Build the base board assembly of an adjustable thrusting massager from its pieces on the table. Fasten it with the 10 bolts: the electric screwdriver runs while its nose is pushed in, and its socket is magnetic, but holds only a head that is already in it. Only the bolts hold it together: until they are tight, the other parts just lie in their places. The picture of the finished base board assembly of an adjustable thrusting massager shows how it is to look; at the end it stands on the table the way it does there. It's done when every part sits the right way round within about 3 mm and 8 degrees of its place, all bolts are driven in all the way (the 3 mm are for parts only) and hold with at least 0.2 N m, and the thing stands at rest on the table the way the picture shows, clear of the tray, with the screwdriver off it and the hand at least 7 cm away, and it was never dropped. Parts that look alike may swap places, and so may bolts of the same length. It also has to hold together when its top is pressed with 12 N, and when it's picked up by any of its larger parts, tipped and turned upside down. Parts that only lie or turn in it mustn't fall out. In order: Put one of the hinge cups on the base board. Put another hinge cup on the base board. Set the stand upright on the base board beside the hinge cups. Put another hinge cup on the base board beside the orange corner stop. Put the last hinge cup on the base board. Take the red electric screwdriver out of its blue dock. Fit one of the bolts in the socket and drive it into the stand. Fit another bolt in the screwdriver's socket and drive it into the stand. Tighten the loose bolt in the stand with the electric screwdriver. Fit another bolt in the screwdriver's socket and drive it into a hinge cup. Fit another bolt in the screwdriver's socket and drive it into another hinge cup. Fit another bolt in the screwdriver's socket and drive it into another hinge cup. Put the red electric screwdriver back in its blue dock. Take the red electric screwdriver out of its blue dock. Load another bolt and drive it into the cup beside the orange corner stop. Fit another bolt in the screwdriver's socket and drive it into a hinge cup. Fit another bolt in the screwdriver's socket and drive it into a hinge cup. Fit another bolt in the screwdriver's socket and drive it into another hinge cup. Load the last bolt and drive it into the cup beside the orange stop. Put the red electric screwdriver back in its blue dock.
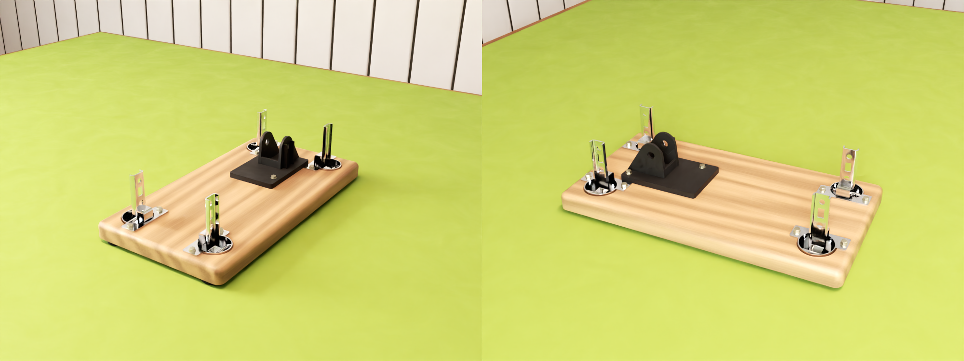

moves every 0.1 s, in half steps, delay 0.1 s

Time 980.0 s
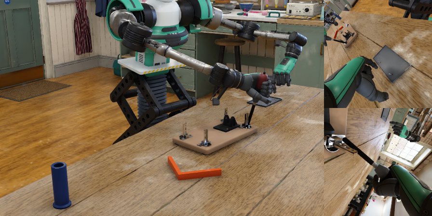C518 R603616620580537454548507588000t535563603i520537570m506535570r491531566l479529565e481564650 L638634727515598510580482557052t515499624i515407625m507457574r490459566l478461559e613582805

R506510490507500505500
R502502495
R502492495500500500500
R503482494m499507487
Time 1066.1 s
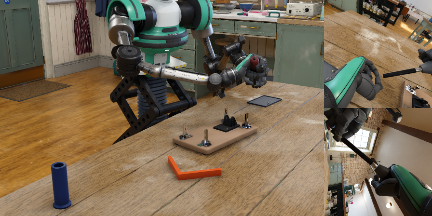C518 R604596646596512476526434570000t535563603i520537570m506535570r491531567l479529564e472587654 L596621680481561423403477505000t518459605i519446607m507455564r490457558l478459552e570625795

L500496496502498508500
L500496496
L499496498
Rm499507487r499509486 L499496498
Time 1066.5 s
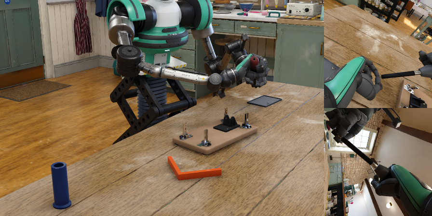C518 R604596646596512476526434570000t535563603i520537570m506535570r491531566l479529564e472587654 L596620679479561423404472504000t518459605i519446607m507455564r490457558l478459552e571625792

L499496498500504496500
L499498498497512490500i500503499
Rr499510486 L500498500494518485500
Rm500507487 L501498502493520483500
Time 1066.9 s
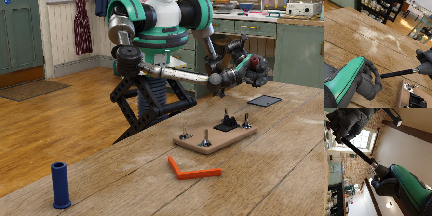C518 R604596646596512476526434570000t535563603i520537570m505535570r491530565l479529564e472587654 L596620679478561424403476509000t518459605i519446607m507455564r490457558l478459552e572625793

L501498502493516479500t500497499
R498498501500502500500 L500498500492508470500
L498498501492500465500
L498498501490494466500
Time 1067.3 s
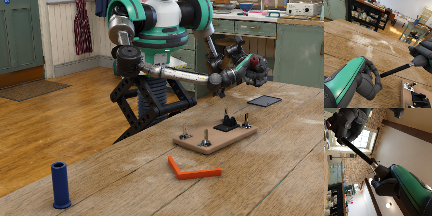C518 R604596646596512476526434570000t535563603i520537570m505535570r491530565l479529564e472587654 L596620679482561423402495519000t518459606i519446607m507455564r490457558l478459552e574624799

R500498500l499510486 L498500501491488468500
Ri501507485m501507487r499510487 L497500499492484470500
L497500499493484476500e467510498
L497500499495486482500
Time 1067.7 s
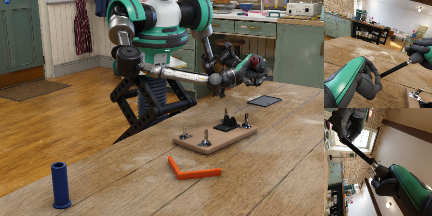C518 R604596646596512476526434570000t535563603i520537570m506535570r491530565l478529564e472587654 L597619679502558419402519510000t518459606i519446608m507455564r490457558l478459552e568626801

Rl500510485 L500500500497496495500t501497498
L500500500501508511500
Rr499510488 L503498501506518522500
L503498501509524527500
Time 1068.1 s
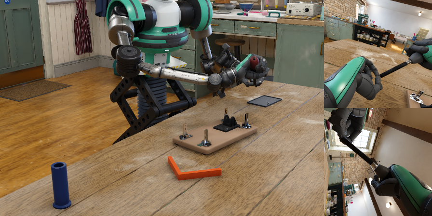C518 R604596646596512476526434570000t535563603i520537570m506535570r491530565l479529564e472587654 L597619678502558418402518510000t518459606i519446607m507455564r490457558l478459552e566626801

Rm500507487 L503498501507526528500
Ri501507486 L501498502507524528500
L501498502507524528500
L500498500507526528500
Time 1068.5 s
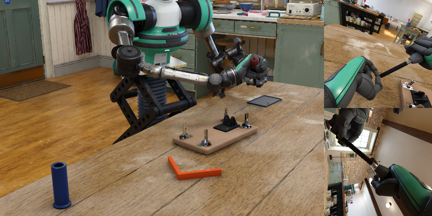C518 R604596646596512476526434570000t535563603i520537570m506535570r491530565l479529564e472587654 L596620679476560423404497528000t518459606i519446607m507455564r490457558l478459552e576622802

L502498499507526528500
L503500501509524527500
L503500501510524529500
L502500499508524530500e538474490
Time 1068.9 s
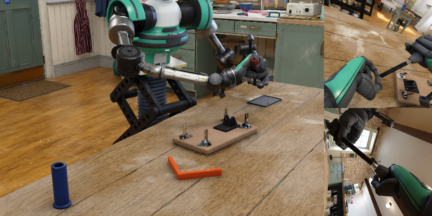C518 R604596646596512476526434571000t535563603i520537570m506535570r491530565l479529564e472587654 L596620679451556433413476544000t518459606i519446607m507455564r490457558l478459552e586617802

L502496499503514517500
L501496502498498497500
L497498502495484480500
L494498501494478473500
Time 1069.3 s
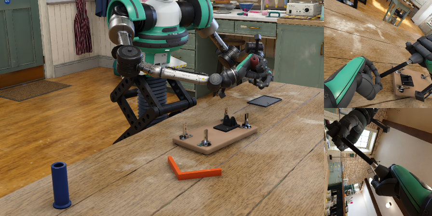C518 R605596646596512475526434570000t535563603i520537570m506535570r491531565l479529564e472587654 L596619679444554437417470548000t518459606i519446607m507455564r490457558l478459552e590614801

Rr499511488 L496498500494476473500
L496498500492476474500
L497498499492478474500
L497498499493480476500
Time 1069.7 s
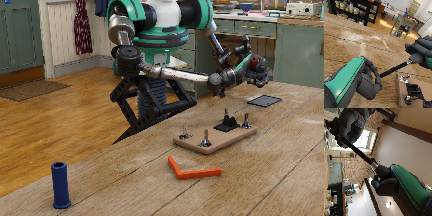C518 R604596646596512476526434570000t535563603i520537570m506535570r491531565l479529564e472587654 L596619678466559427407489534000t518459606i519446607m507455564r490457558l478459552e584618803

L497498499496486484500
L497498499
Rm499507487
hold
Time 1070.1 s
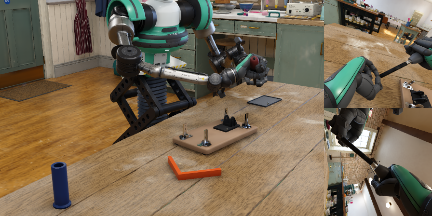C518 R604596646596512476526434570000t535563603i520537570m505535570r491531565l479529564e472587654 L596619678478560423404499527000t518459606i519446607m507455564r490457558l478459552e578621802

hold
Lt501497499
Rm500507487 Lt501498499i500502499m500500501
L498500501r500501501l500500501
L499502503t501499499i500501499m500501502r500501502l500501502
L501504506m500501503r500501502
Rr499511489 L502506508t500499500i500501500r500501502l501501502
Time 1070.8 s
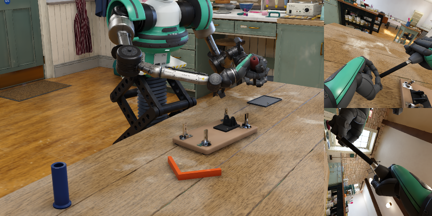C518 R604596646596512476526434570000t535563603i520537570m505535570r491531565l479529564e472587654 L596619678478560423404499527000t518459606i519446607m507456566r490458559l478459553e578621802

Rm501507487 L501508511m500500503r500501502l501500502
L502508512
Rr499510488 L502510512r500500502l500500501
L500506509m499500501
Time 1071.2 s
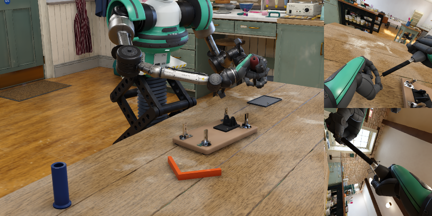C518 R604596646596512476526434570000t535563603i520537570m506535570r491531566l479529564e472587654 L597621680478560423404499527000t518459606i519446608m507456569r490459561l479460556e577621805

Ll500500501
L500498500m500500501
hold
Rm500507487 Lm500500501
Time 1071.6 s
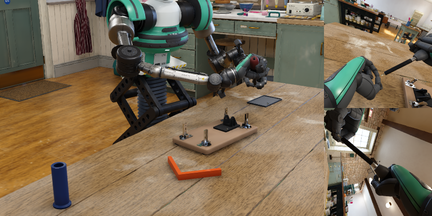C518 R604596646596512475526434570000t535563603i520537570m506535570r491531566l479529564e472587654 L597622681478560423404499527000t518459606i519446608m506457570r490459563l479460557e577620806

hold
hold
Rl499510484
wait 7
Rl500510485
Rr498510488
Ri502507486
hold
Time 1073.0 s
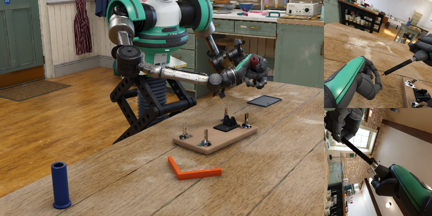C518 R604596646596512475526434570000t535563603i520537570m506535570r491531566l479529564e472587655 L597622681478560423404499527000t518459606i519446608m506457571r490459563l479460557e577620806

hold
Rr499510488
Ri501507486
hold
Rm499507487
hold
hold
hold
Rm500507487
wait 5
Rm501507487
hold
hold
hold
Rr499510488
hold
hold
R497488490 L502500503501506497500m500500501r500500501l500501501
R491476475m500507487 L507500508502512495500t500501500i500499500m500500502r500500502l500500501
R476472461495500503500 L514500513503520489500t500505500i500496500m500500502l500500502
R461476455489498504500 L516502516505528485500t500502500i500499500m500500502r500500502
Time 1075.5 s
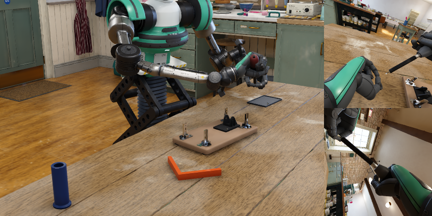C518 R603593643596512475526434571000t535563603i520537570m506535570r491531566l479529564e471585654 L598622682475561425405501532000t518459606i519446608m506457572r490459564l479460558e579619808

R447480454481496504500 L517502518505532484500t499506500i499495500m500500502r500501502l500501502
R437486458478496506500 L520502519505534484500t500502500i500499500
R432488458478496506500 L520502519506534483500t500506500i499494500
R433488460475496505500 L520500519506534483500t500502500i500498500
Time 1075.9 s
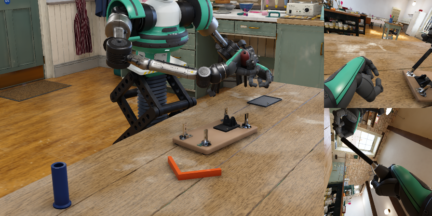C518 R591590633596511476526446580000t535563603i520537570m506535570r491531566l479529564e463578650 L602623686466568435416510554000t518464606i519442608m506457574r490460566l478461560e591609815

R433490460475496505500 L520500519505534484500t500506501i499495500
R433492460476496507500 L518500520505534484500t500502500i500499500
R432492458476496507500e461466497 L518500520505534484500t500505501i499495500
R434492457476496507500 L521502520506532483500t500501500i500499500
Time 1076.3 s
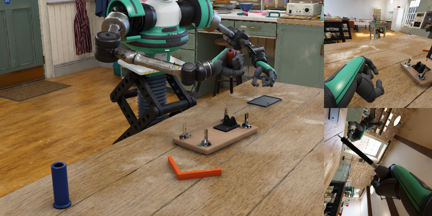C518 R577588625597510476526462589000t535563603i520537570m506535570r491531565l479529564e453572649 L605624690461575447434517573007t518469606i518438608m506457574r490460566l478461560e602594819

R434490457477496504500 L521502520506532483500t499505500i499495500
R433490460478496506500 L519502521506534483500t500501500i500499500
R432492461476496507500 L518500520505534484500t499506500i499494500
R432490461476496507500 L517500518505534484500t500501500i500499500
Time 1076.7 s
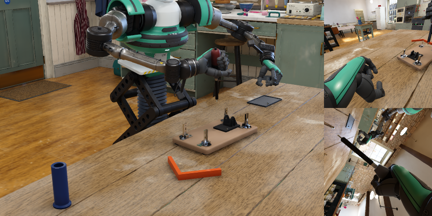C518 R563586616597509477524478595000t535563603i520537570m506535570r491531565l479529564e445567649 L610625695460582460456521587013t517473607i517433608m506457574r490460566l478461560e607584819

R432492461476496507500 L517502518506534483500t499506500i499495500
R434490457475496505500m499507487 L517502518506534483500t500501500i500499500
R434490457475496505500i501507486 L515502519505534484500t499505500i499494500
R433490460478496506500e485482502 L515502519505534484500t500501500i500499500
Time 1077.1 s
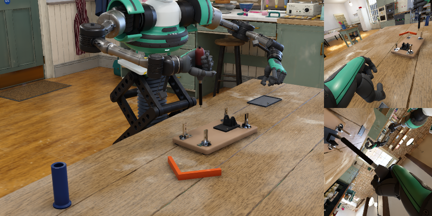C518 R548585607597508478522497598000t535563603i520537570m505535570r491531565l479529564e439564650 L614626699462589473481521596019t517477607i517429608m506457574r490460566l478461560e608583817

R437500462480496505500 L518500520504534482500t499506500i499495500
R447514468480496505500m500507487 L518502520505534481500t500503500i500499500
R462532478486498503500 L517504518506534483500t499505501i499495501
R479544487493500504500 L517504518506534483500t500501500i500499500
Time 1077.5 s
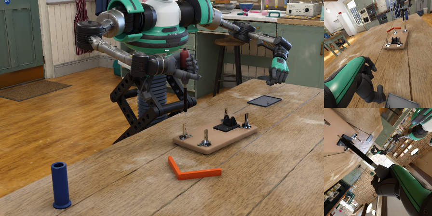C518 R536586600598507480519513597000t535563603i520537570m505535570r491531565l479529564e437562651 L618627704469594485508518598026t516482607i516425608m506457574r490460566l478461560e609585814

R492550493 L516502516506534483500t499505504i499494504
R498548497499500503500 L515502519506532483500t500502501i500498500e510494478
R500546500 L515502519506532483500t499505505i499495506
R500544500 L515502519506532483500t500502502i500498502
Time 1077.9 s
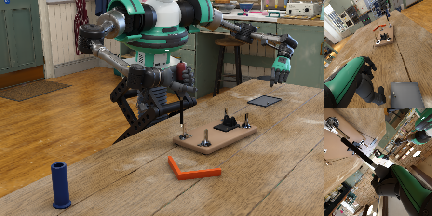C518 R534597598598508480519515597000t535563603i520537570m505535570r491531565l479529564e438565651 L621628708479598496533511594033t515486609i516420610m506457574r490460566l478461560e611585809

R499536498m501507487 L515502519506534483500t500505507i500495507
R502528499 L515504519506534483500t500502504i500499502
R500516500 L517502518506534483500t500504506i500496507
L515502519506532483500t500502504i500498503
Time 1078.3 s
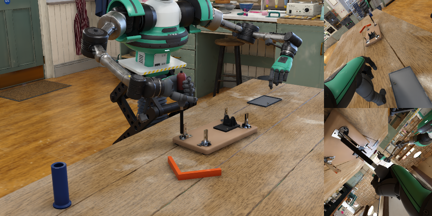C518 R534605598598508480519515597000t535563603i520537570m506535570r491531565l479529564e441569650 L625628712491600504556502583040t515491616i515416617m506457574r490460566l478461560e612585805

Rr500511488 L515502522506532483500t500504505i500498506
Rm500507487 L515502522505534484500t501502504i500498503
L515504522505534484500t500504504i500495504
L514506520506532483500t499502502i500498501
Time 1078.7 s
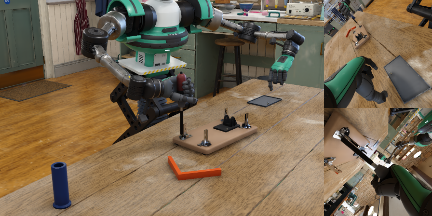C518 R534605598598508480519515597000t535563603i520537570m506535570r492531565l479529564e441569650 L629629717505600508574491566046t516495622i515411624m506457574r490460566l478461560e613584802

Rr499510488 L511512515504524486500t500503501i500498501
L505522509503514494500
L501524506t500501501
hold
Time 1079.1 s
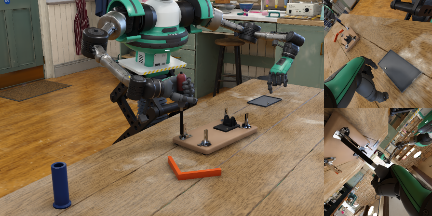C518 R534605598598508480519515597000t535563603i520537570m506535570r492531565l479529564e441569650 L631633719514598510582483554051t516498624i515408625m506457574r490460566l478461560e613584800

Rr498511489 L501502502499500498500
hold
hold
hold
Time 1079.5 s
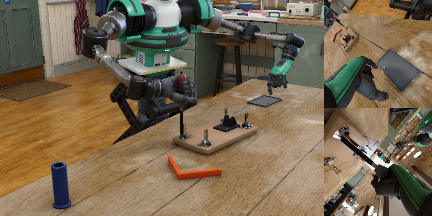C518 R534605598598508480519515597000t535563603i520537570m506535570r491531565l479529564e441569650 L632634720515598509582482554051t515498625i515408625m506457574r490460566l478461560e613584800

L500498500
hold
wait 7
Rm499507487
hold
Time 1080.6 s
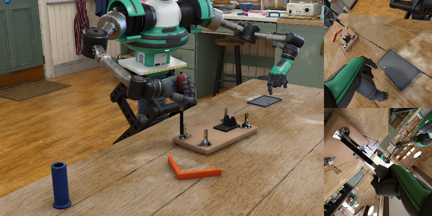C518 R534605598598508480519515597000t535563603i520537570m506535570r491531565l479529564e441569650 L632634719515598509582482554051t515498625i515408625m506457574r490460566l478461560e613584800

hold
Rm500507487
hold
Rr499511489
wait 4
Rm501507487
hold
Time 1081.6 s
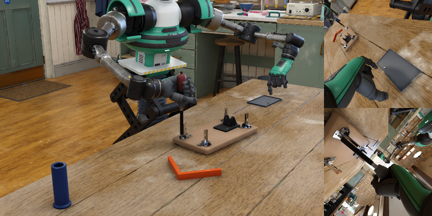C518 R534605598598508480519515597000t535563603i520537570m505535570r491531565l479529564e441569650 L632634719515598509582482554051t515498625i515408625m506457574r490460566l478461560e613584800

hold
hold
Rm500507487
hold
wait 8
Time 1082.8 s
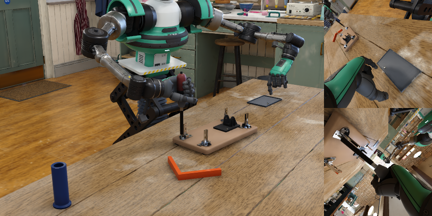C518 R534605598598508480519515597000t535563603i520537570m506535570r491531565l479529564e441569650 L632634719515598509582482554051t515498625i515408625m506457574r490460566l478461560e613584800

hold
hold
hold
hold
hold
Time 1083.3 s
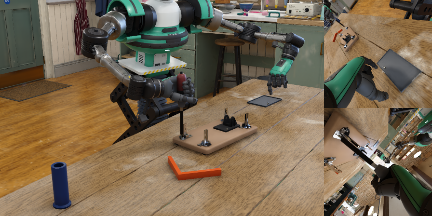C518 R534605598598508480519515597000t535563603i520537570m506535570r491531565l479529564e441569650 L632634719515598509582482554051t515498625i515408625m506457574r490460566l478461560e613584800

R502502499
R504504500
R503504501500500500500
hold
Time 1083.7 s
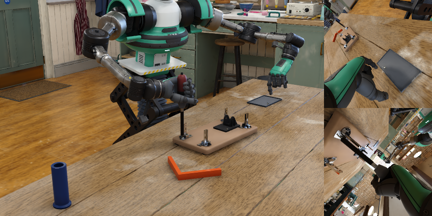C518 R535606598598508480519515597000t535563603i520537570m506535570r491531565l479529564e442569650 L632634719515598509582482554051t515498625i515408625m506457574r490460566l478461560e613584800

R498500501
R499500503
R499502503
R500504500
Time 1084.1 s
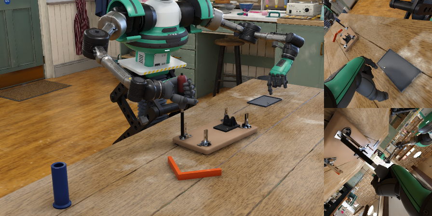C518 R535606598598507480519515597000t535563603i520537570m506535570r491531565l479529564e442570650 L632633719515598509582482554051t515498625i515408625m506457574r490460566l478461560e613584800

hold
hold
R498504501
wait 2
Rm500507487
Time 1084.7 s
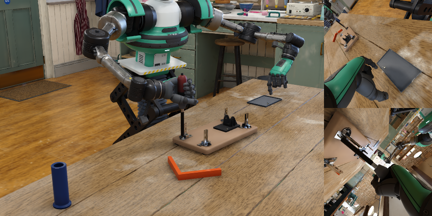C518 R535606598598508480519515597000t535563603i520537570m506535570r491531565l479529564e442570650 L632634720515598509582482554051t515498625i515408625m506457574r490460566l478461560e613584800

hold
R497500499
R496496500i501507487
Rr499510488
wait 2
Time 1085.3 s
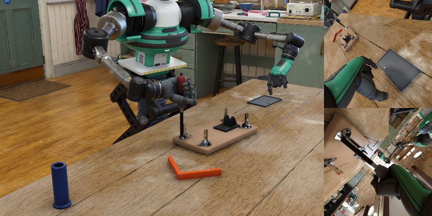C518 R534606598598508480519515597000t535563603i520537570m505535570r491531565l479529564e442569650 L632634719515598510582482554051t515498625i515408625m506457574r490460566l478461560e613584800

R501500502
R501502502
R498504501
hold
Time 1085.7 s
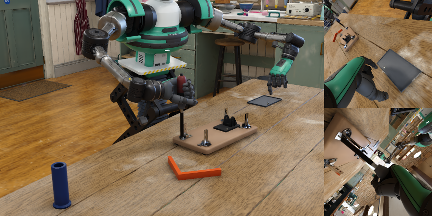C518 R534607598598508480519515597000t535563603i520537570m505535570r491531565l479529564e442570650 L632633719515598509582482554051t515498625i515408625m506457574r490460566l478461560e613584800

hold
Rr499511489
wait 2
R500498500
R500504500i501507486
R500508500
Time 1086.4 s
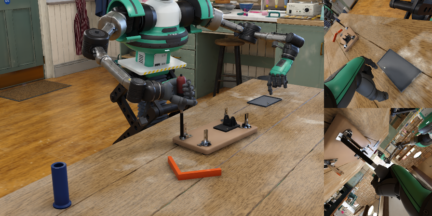C518 R534607598598507480519515597000t535563603i520537570m505535570r491531565l479529564e442570650 L632633719515598509582482554051t515498625i515408625m506457574r490460566l478461560e613584800

R500512500
R500512500
R500514500
hold
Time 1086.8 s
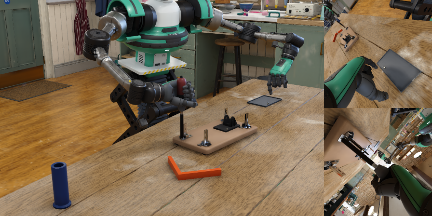C518 R534609598598508480519515597000t535563603i520537570m505535570r491531565l479529564e443571650 L632633720515598509582482554051t515498625i515408625m506457574r490460566l478461560e613584800

R498510501499500498500
R498510501i502507486
R498512501
hold
